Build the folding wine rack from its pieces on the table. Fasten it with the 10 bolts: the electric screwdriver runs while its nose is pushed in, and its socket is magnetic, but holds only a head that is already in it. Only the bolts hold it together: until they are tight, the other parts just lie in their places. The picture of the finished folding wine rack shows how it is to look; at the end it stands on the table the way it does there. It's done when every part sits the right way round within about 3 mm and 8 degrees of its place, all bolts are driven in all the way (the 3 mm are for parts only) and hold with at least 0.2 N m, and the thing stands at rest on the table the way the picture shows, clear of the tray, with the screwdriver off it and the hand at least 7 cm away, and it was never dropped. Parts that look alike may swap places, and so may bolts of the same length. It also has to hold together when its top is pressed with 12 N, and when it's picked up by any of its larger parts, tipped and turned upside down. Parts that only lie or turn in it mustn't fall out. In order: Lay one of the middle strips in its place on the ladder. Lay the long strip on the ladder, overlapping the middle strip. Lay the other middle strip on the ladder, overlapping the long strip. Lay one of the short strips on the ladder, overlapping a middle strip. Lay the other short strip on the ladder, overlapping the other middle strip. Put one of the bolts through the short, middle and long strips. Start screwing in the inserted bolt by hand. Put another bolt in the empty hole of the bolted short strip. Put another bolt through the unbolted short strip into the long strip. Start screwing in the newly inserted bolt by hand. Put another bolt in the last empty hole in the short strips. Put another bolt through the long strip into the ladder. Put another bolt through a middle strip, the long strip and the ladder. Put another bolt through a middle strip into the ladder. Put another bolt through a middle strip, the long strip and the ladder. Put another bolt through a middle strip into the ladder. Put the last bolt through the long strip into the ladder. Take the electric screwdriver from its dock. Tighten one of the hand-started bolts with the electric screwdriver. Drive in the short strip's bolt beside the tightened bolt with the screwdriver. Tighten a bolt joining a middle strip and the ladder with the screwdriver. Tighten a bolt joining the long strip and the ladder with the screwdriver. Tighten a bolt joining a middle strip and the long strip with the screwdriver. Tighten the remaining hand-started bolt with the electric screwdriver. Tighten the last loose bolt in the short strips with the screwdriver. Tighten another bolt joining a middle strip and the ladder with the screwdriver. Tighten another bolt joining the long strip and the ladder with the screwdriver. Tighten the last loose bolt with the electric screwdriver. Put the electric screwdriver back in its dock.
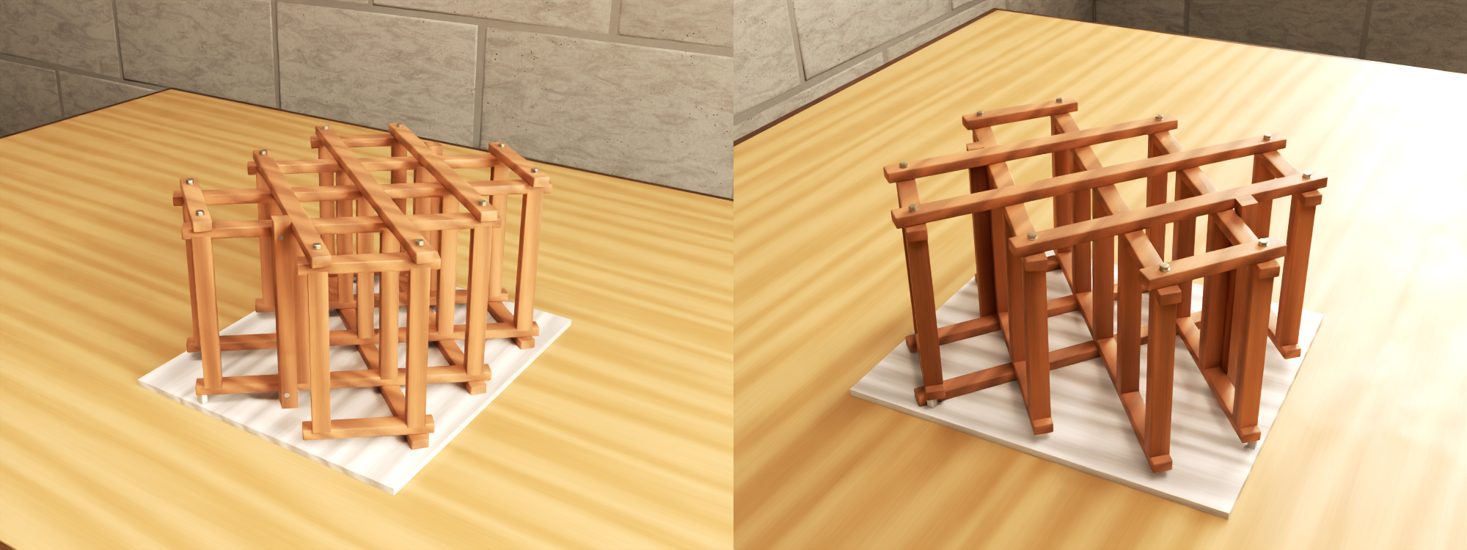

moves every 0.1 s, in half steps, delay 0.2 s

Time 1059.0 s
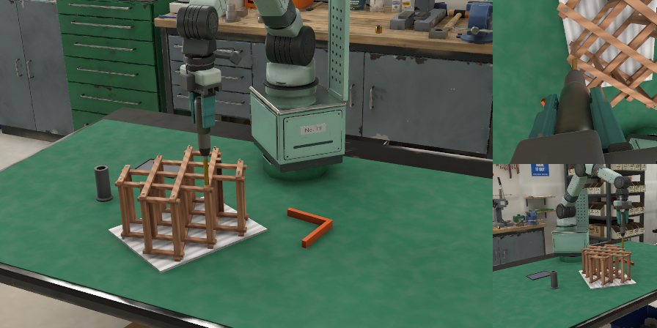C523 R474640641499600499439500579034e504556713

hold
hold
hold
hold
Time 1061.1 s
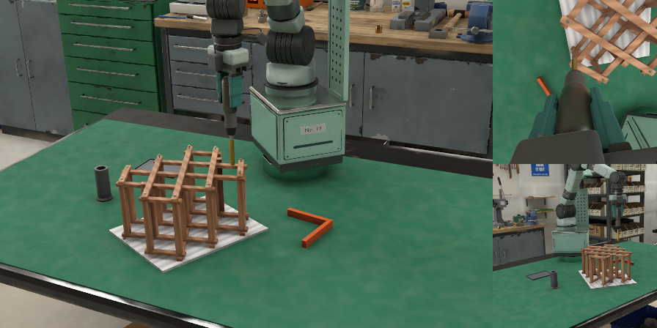C523 R491633654499600499439500579034e514545726

R500498500
hold
hold
hold
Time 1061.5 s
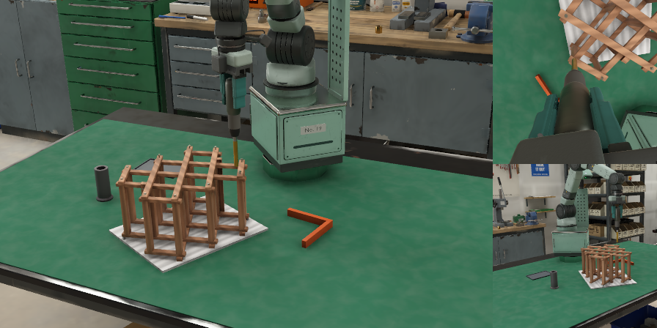C523 R491634654500600500439500579034e514545726

hold
hold
hold
hold
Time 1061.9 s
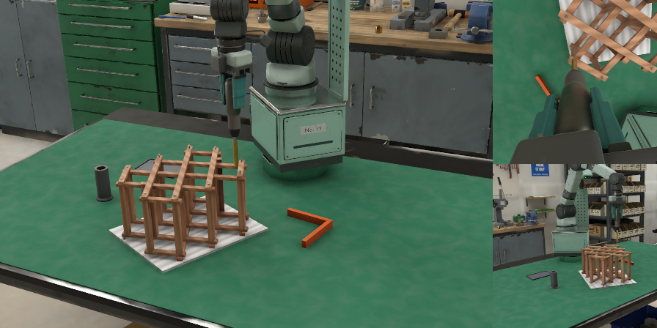C523 R491634654500600500439500579034e514545726

hold
hold
hold
hold
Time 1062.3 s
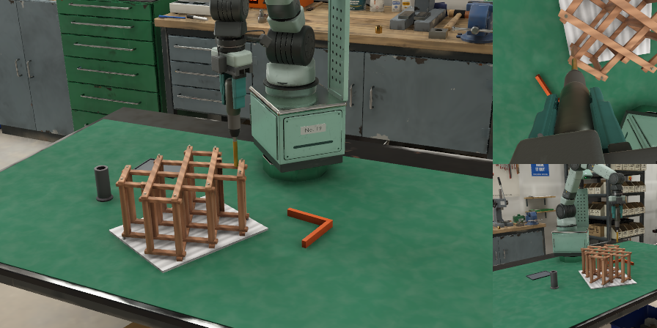C523 R491634654500600500439500579034e514545726

hold
hold
hold
hold
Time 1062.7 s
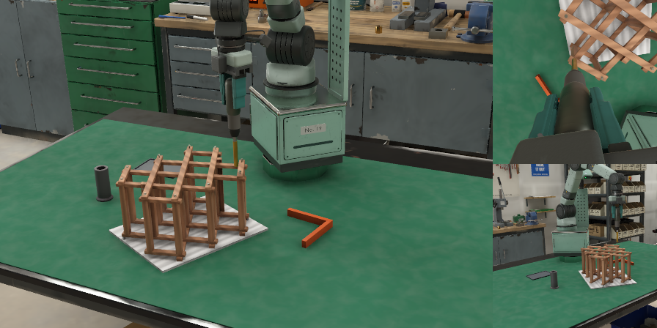C523 R491634654500600500439500579034e514545726

hold
hold
hold
hold
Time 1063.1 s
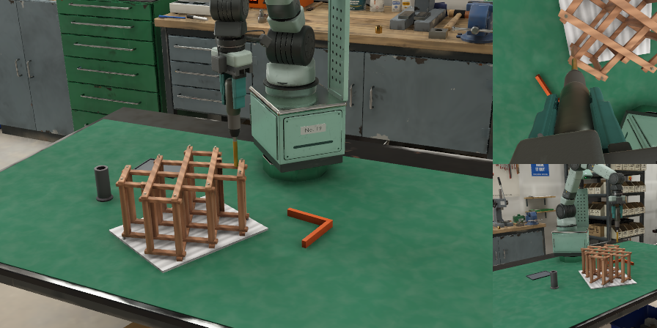C523 R491634654500600500439500579034e514545726

hold
hold
hold
hold
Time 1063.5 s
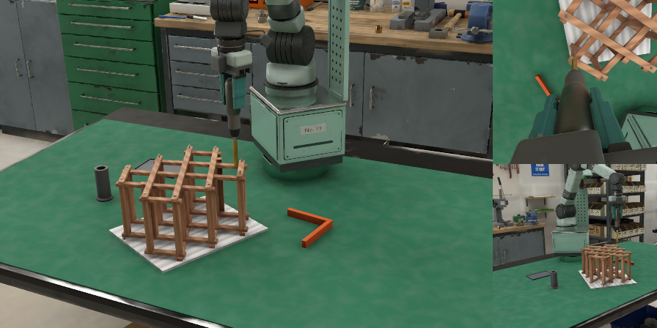C523 R491634654500600500439500579034e514545726

hold
hold
hold
hold
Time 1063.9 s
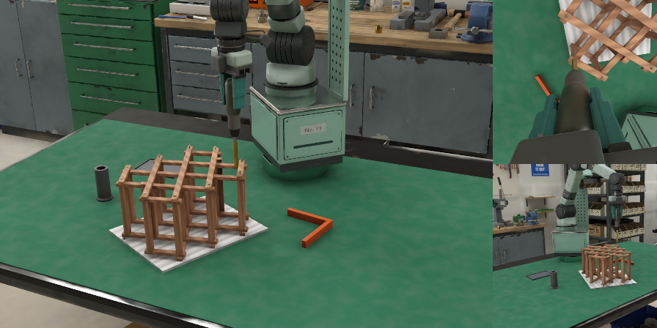C523 R491634654500600500439500579034e514545726

hold
hold
hold
hold
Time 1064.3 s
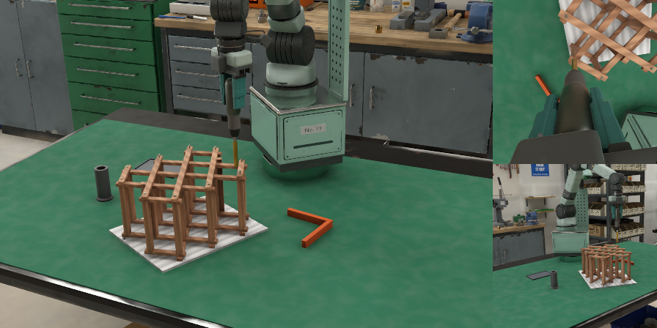C523 R491634654500600500439500579034e514545726

hold
hold
hold
hold
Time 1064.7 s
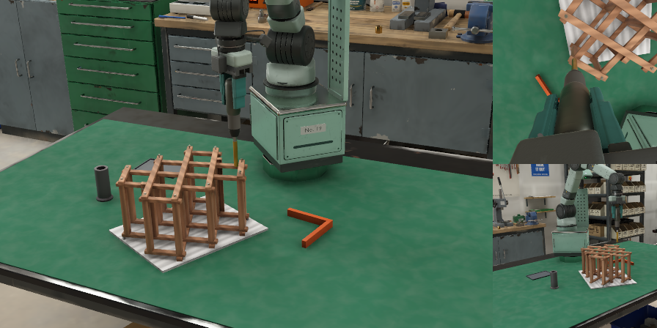C523 R491634654500600500439500579034e514545726

hold
hold
hold
hold
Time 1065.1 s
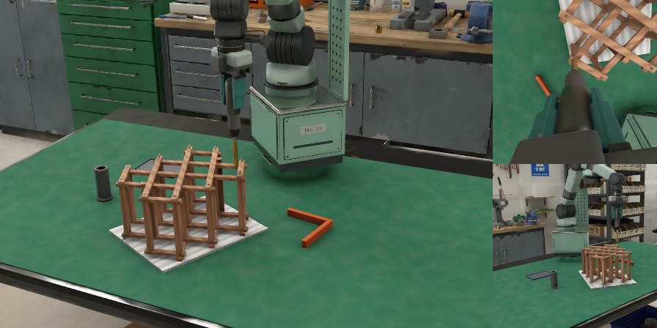C523 R491634654500600500439500579034e514545726

hold
hold
hold
hold
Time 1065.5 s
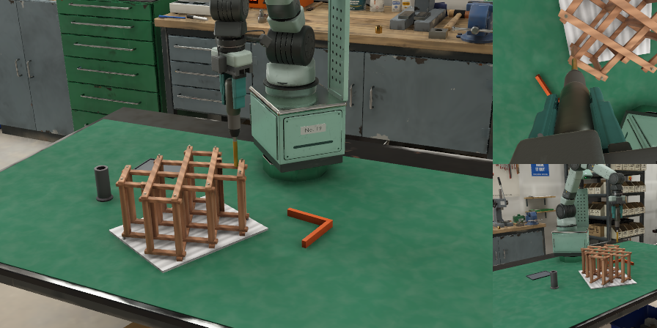C523 R491634654500600500439500579034e514545726

hold
hold
hold
hold
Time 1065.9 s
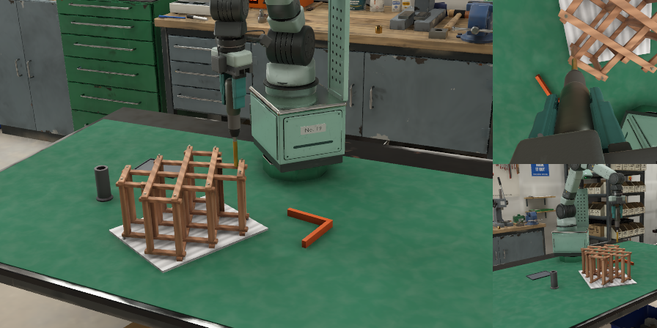C523 R491634654500600500439500579034e514545726

hold
hold
hold
hold
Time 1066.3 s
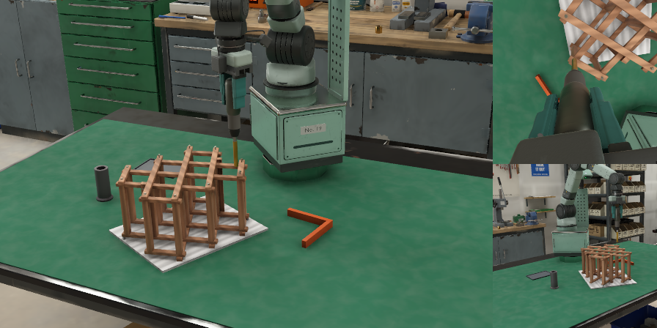C523 R491634654500600500439500579034e514545726

hold
hold
hold
hold
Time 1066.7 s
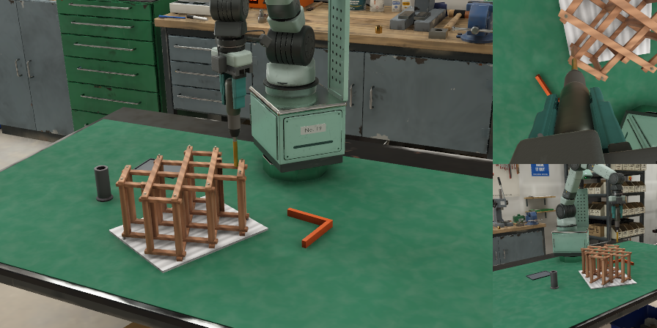C523 R491634654500600500439500579034e514545726

hold
hold
hold
hold
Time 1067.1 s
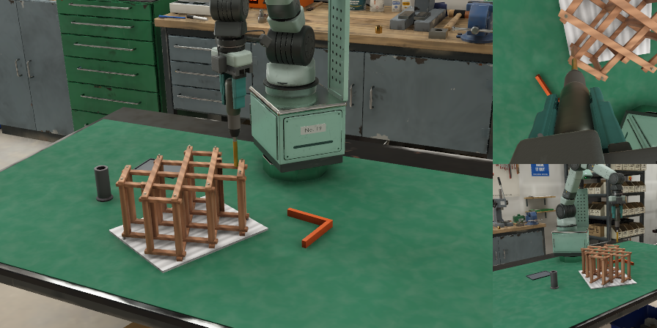C523 R491634654500600500439500579034e514545726

hold
hold
hold
hold
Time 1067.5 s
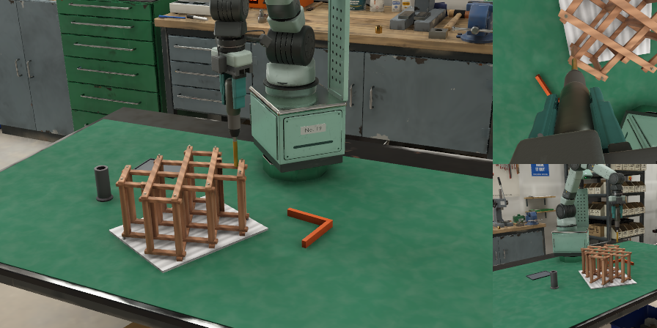C523 R491634654500600500439500579034e514545726

hold
hold
hold
hold
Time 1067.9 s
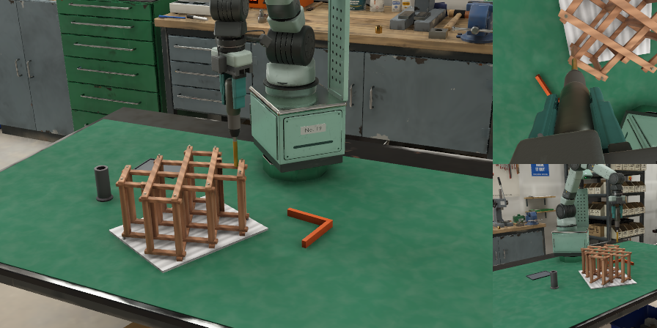C523 R491634654500600500439500579034e514545726

hold
hold
hold
hold
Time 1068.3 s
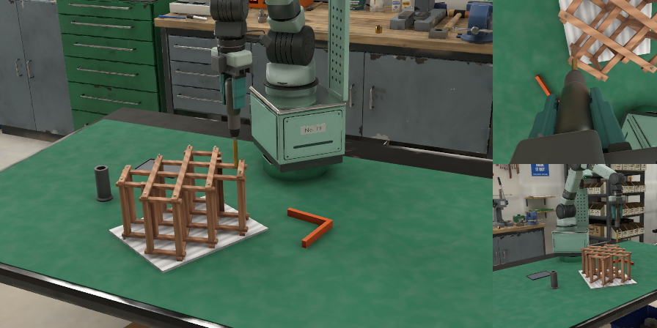C523 R491634654500600500439500579034e514545726

hold
hold
hold
hold
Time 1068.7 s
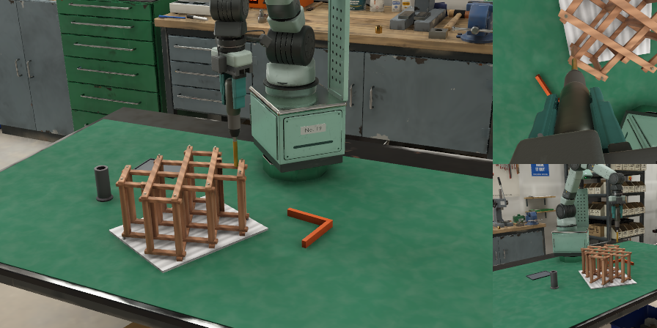C523 R491634654500600500439500579034e514545726

hold
hold
hold
hold
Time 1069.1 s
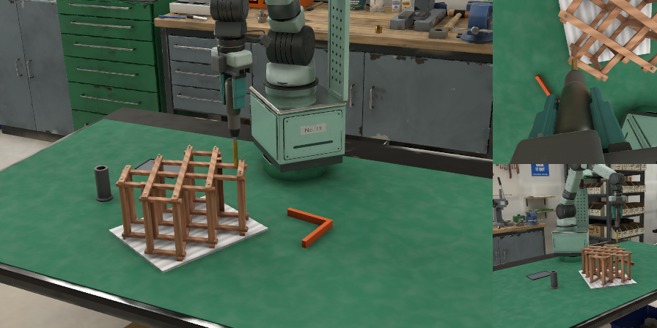C523 R491634654500600500439500579034e514545726

R505502503
R509508507
R509514507500500498500
R507514507
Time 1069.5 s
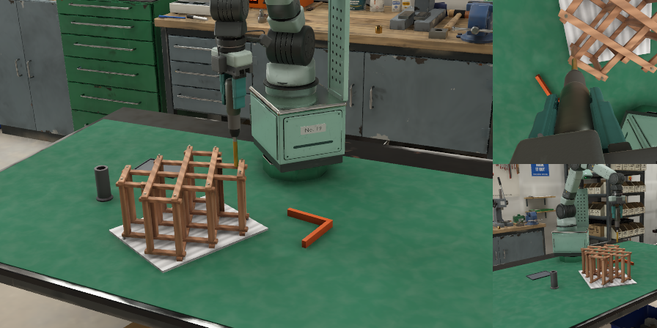C523 R492635655500600499439500579034e514544727

R503510504
hold
hold
hold
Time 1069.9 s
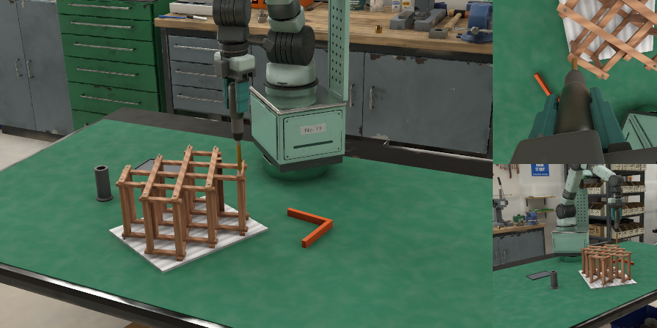C523 R493637656501600499439501579034e514544727

hold
hold
hold
hold
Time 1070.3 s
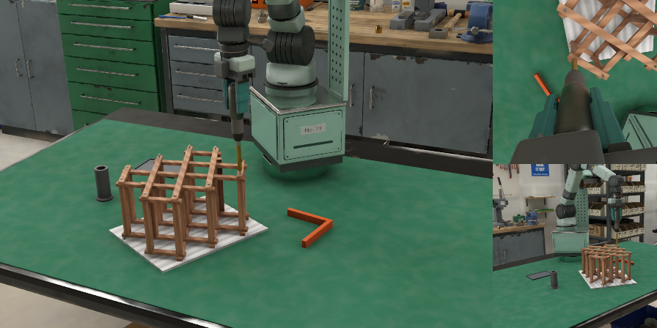C523 R493637656501600499439501579034e514545727

hold
hold
hold
hold
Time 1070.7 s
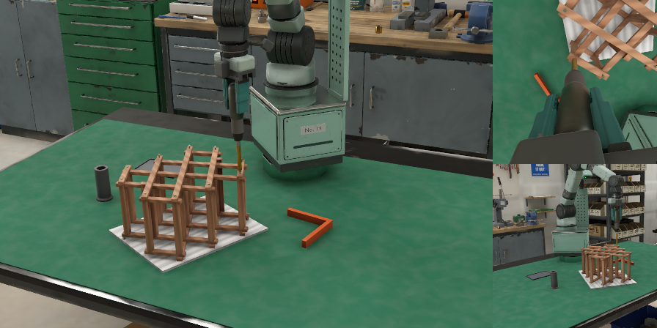C523 R493637656501600499439501579034e514545727

hold
hold
R500500500
R500502500
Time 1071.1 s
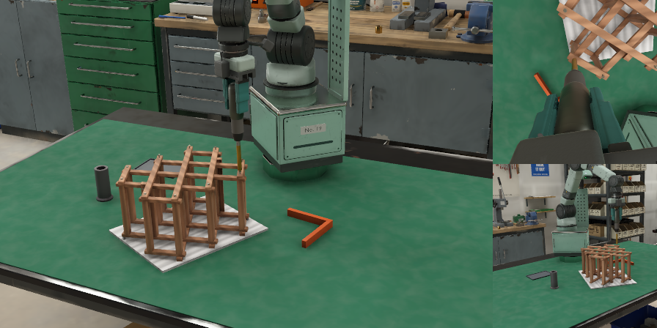C523 R493637656501600499439501579034e514545727

R500504500
R500506500
R500508500
R500510502
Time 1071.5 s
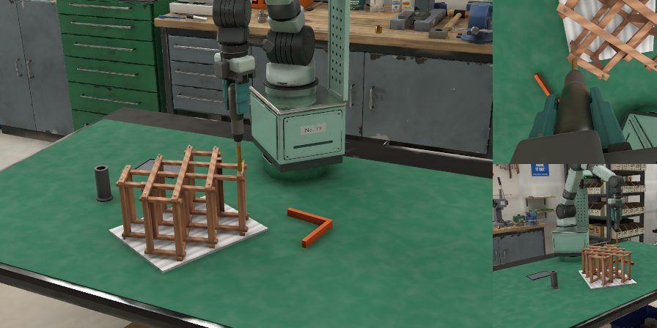C523 R493638656501600499439501579034e514545726

R500510502
hold
R500506500
hold
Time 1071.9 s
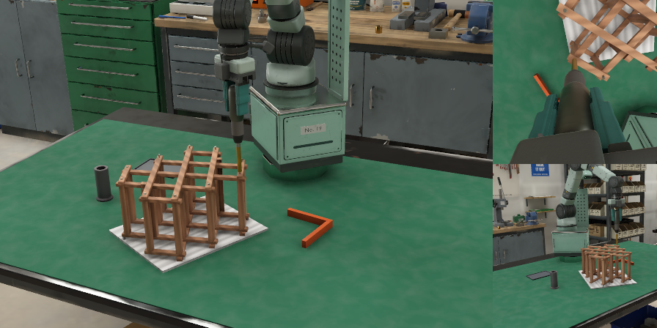C523 R493639656500600499439501579034e514545726

hold
hold
hold
R500506500
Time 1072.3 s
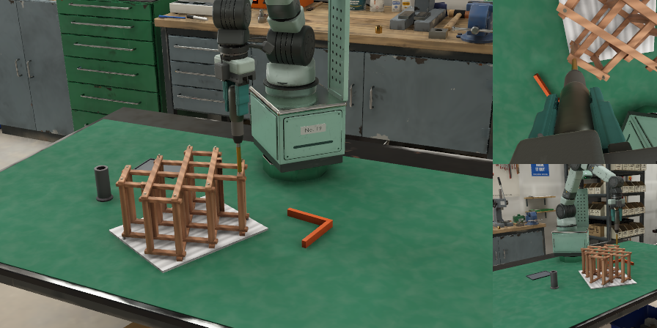C523 R493639656500600499439501579034e514545726

hold
hold
R500506502
hold
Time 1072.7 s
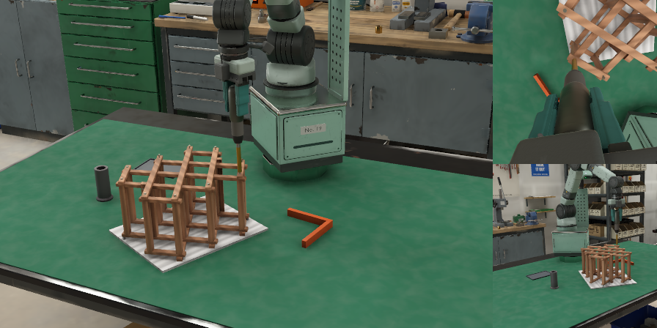C523 R493639656501600499439501579034e514545726

R500506500
hold
hold
hold
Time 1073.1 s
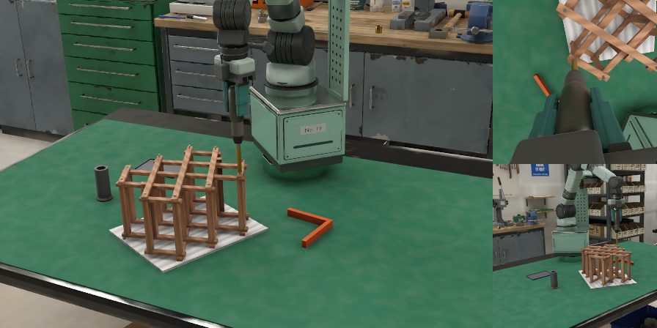C523 R493639656501600499439501579034e514545726

R500508502
hold
hold
hold
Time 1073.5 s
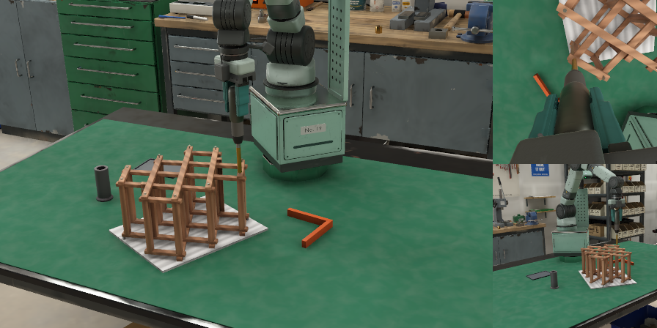C523 R493639656500600499439501579034e514545726

hold
hold
hold
hold
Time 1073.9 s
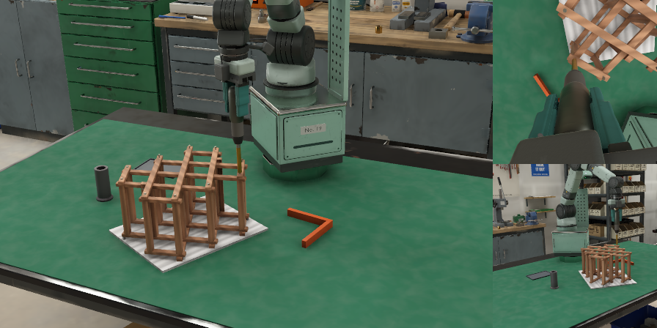C523 R493639656501600499439501579034e514545726

hold
R500506500
hold
R500508500
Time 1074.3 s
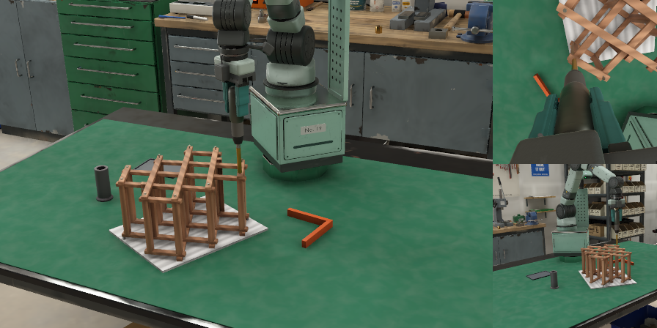C523 R493639656501600499439501579034e514545726

hold
hold
hold
hold
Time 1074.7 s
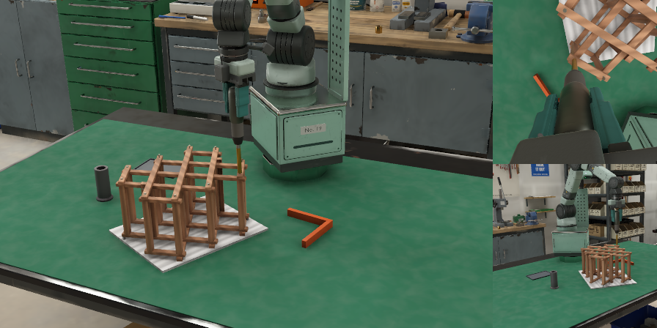C523 R493640656501600499439501579034e514545726

hold
hold
hold
hold
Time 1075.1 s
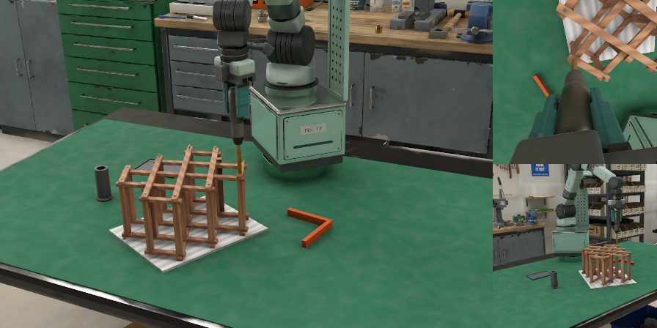C523 R493640656501600499439501579034e514545726

R500508502
hold
hold
R500506500
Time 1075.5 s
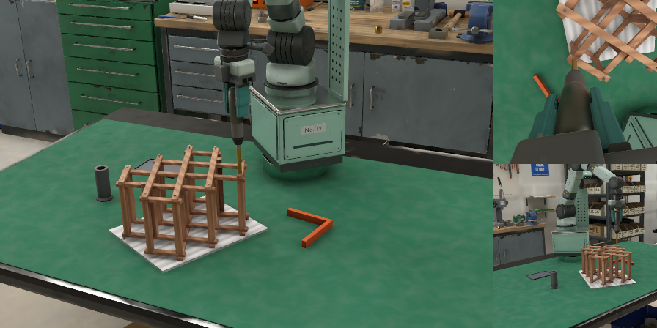C523 R493640656500600499439501579034e514545726

hold
hold
hold
hold
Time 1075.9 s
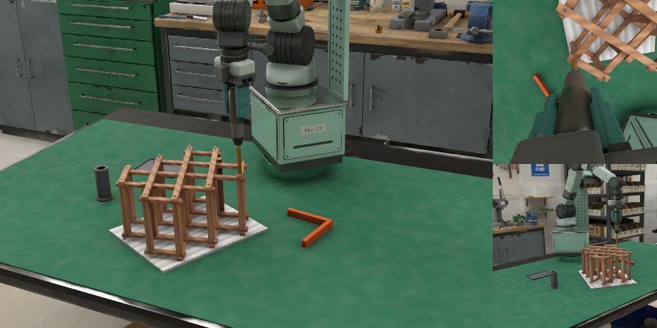C523 R493640656501600499439501579034e514545726

hold
hold
R500508502
hold
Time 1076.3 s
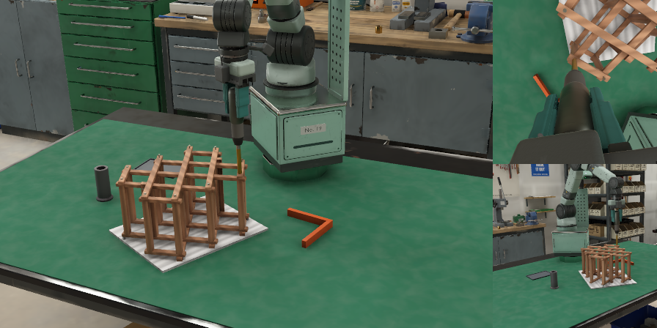C523 R493640656501600499439501579034e514545726

hold
hold
R500506500
hold
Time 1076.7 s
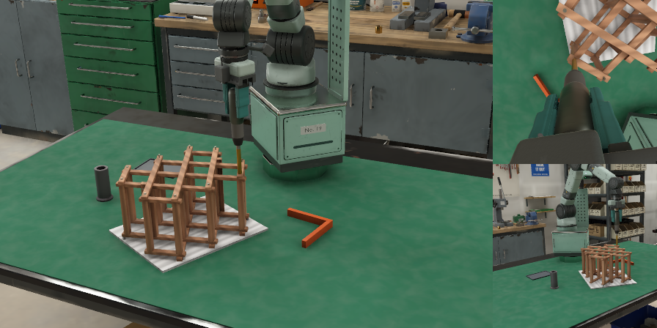C523 R493640656500600499438501579034e514545726

Re480502503
hold
hold
R500502502
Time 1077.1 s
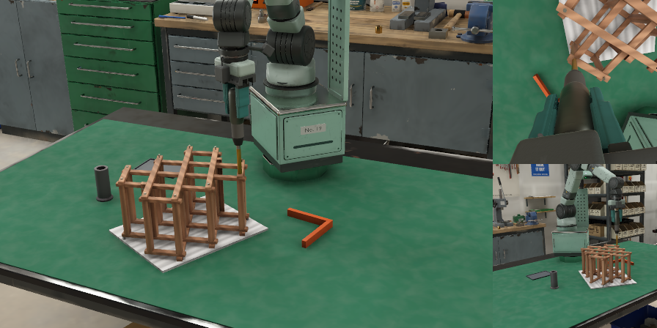C523 R493640656500600500439501579034e511545726

R502492502
R501476504
R501454504
R500450526
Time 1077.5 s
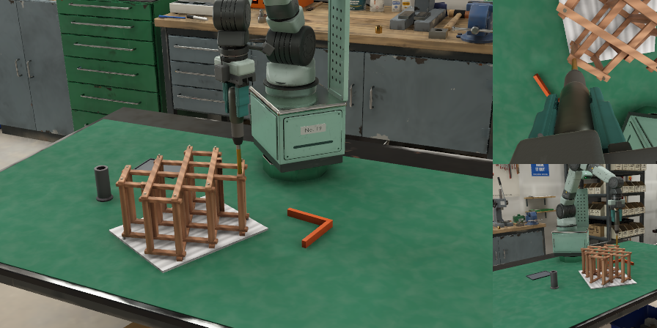C523 R493639656500600499439501579034e512545727

R500470557
R499490575500500502500
R498498569
R498502549
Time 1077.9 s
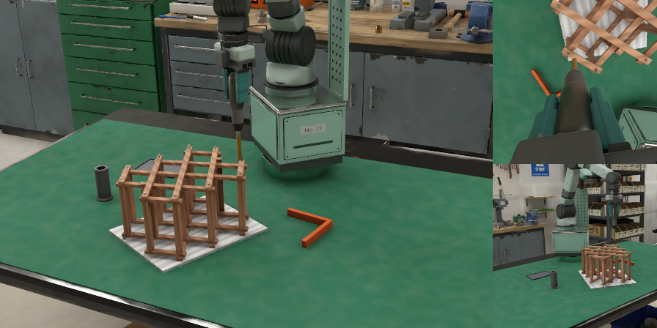C523 R493632662500600499439501579034e514541734

R499508529
R500510512
hold
hold
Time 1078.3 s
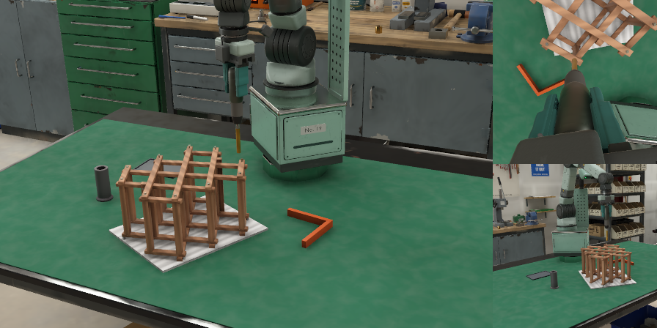C523 R493633673500600499439500579034e518538742

hold
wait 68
R502500502
R509504503
R513508502502500502500
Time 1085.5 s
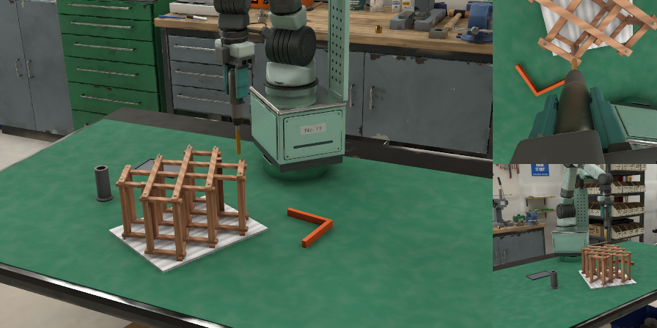C523 R493634673500600500439500579034e518538741

R511510502
R508508501
hold
hold
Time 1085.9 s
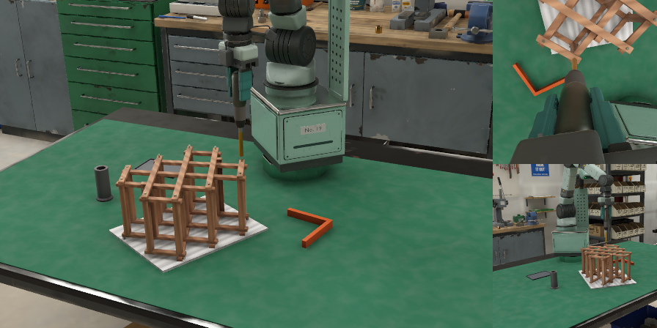C523 R495636674499600501439499579034e518539741

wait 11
R500500500
R500504500
R500506500
R500508500
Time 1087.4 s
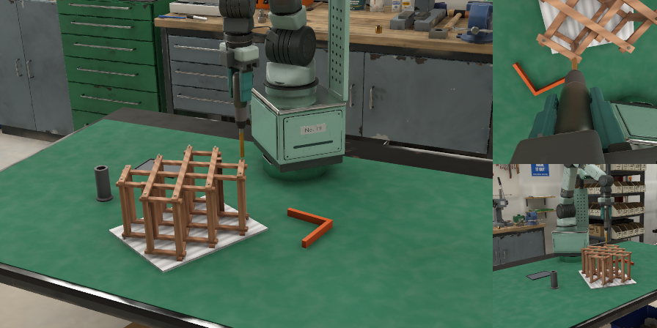C523 R495636673499600500439499579034e518539741

R500506500
R500506500
R500504500
R500506500
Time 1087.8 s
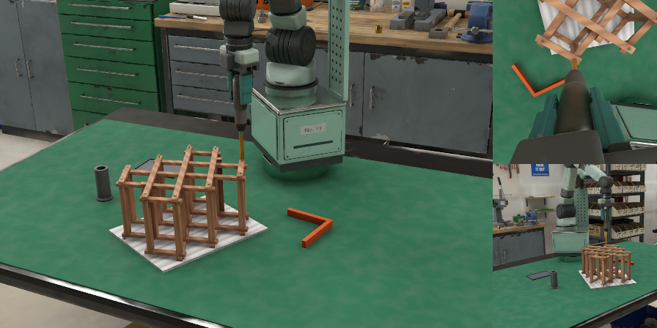C523 R495638673498600501439499579034e518539740

hold
hold
hold
hold
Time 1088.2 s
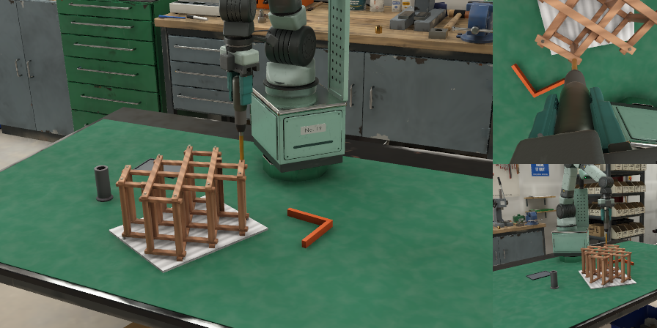C523 R495638673499600501439499579034e517539740

hold
hold
R500506500
R498506500
hold
R498504502
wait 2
